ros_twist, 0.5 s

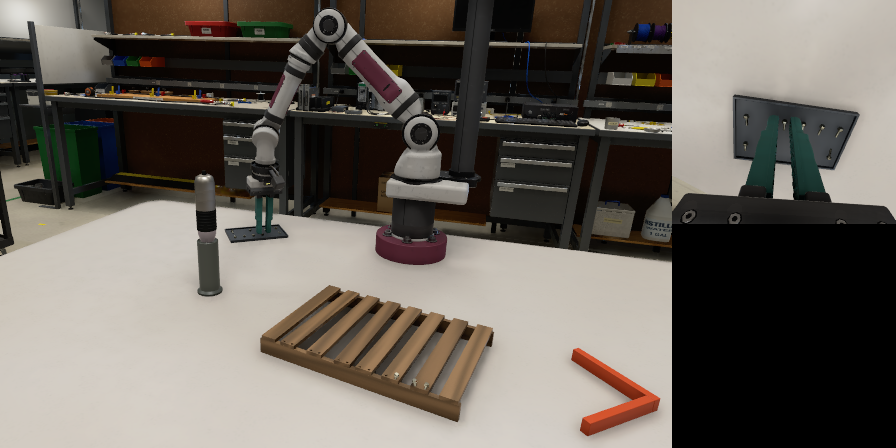R 38 -372 26, -9 -8 -99, 66 -75 0, 12. Camera 1126 136 428, -91 -27 -31, -29 96 3

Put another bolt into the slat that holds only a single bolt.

twist: {linear: {x: 0.000, y: -0.001, z: -0.016}, angular: {x: 0.00, y: 0.00, z: 0.00}}
gripper: {position: 0.012}
